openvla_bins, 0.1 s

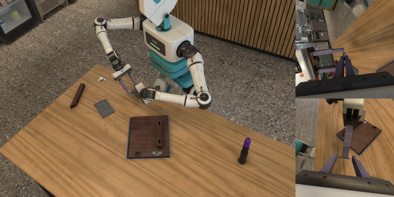R -97 -55 1859, 50 82 29, -77 57 -28, 60. L -89 -46 1850, -41 -9 91, 49 82 30, 7. Base. Camera 1479, -10 -67 -74

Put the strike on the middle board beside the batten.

124 121 125 128 128 128 120 128 128 128 128 128 128 0 128 128 128
